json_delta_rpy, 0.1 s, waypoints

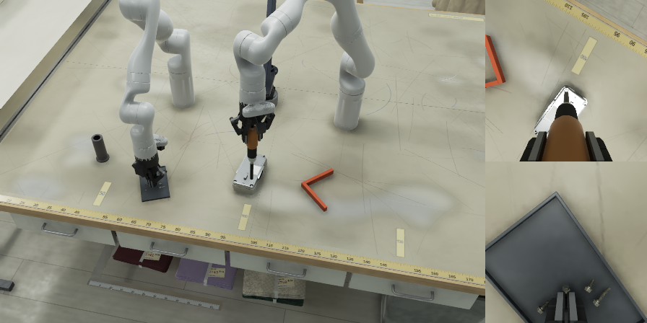R 528 -301 28, 0 1 -100, 21 98 0, 2. L 493 43 278, 0 0 -100, 47 -88 0, 36. Camera 1592 259 1328, -68 -15 -72, -21 98 -1

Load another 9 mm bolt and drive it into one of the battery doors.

{"right": {"position": {"x": -2.1, "y": 9.8, "z": 30.0}, "rotation": {"roll": 8.5, "pitch": 5.7, "yaw": -6.7}, "grip": 0.00}, "left": {"position": {"x": 0.5, "y": -0.2, "z": 1.6}, "rotation": {"roll": 0.0, "pitch": 0.2, "yaw": 0.0}, "grip": 0.01}}
